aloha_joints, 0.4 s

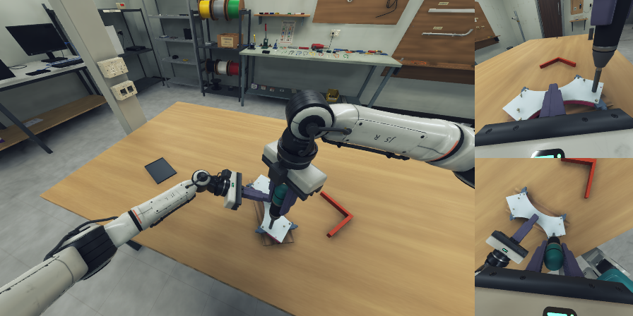R joints 85 35 -79 117 -90 99 142, 372 -110 195, -1 0 -100, -86 -50 1, 36. L joints 41 17 -60 70 -69 49 -81, 471 -118 60, -3 -93 -36, -100 3 0, 0. Torso joints 363. Base. Head 0 44. Camera 151 0 576, 72 0 -69, 0 -100 0
[0.715, 0.296, -1.054, 1.219, -1.202, 0.856, -1.407, 0.00, 1.481, 0.605, -1.382, 2.046, -1.567, 1.731, 2.479, 0.28, 0.363, 0.000, 0.000, 0.000, -0.002, 0.766]

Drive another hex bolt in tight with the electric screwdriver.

[0.718, 0.294, -1.062, 1.210, -1.210, 0.857, -1.401, 0.00, 1.467, 0.608, -1.393, 2.047, -1.584, 1.720, 2.476, 0.00, 0.362, 0.000, 0.000, 0.000, -0.002, 0.767]
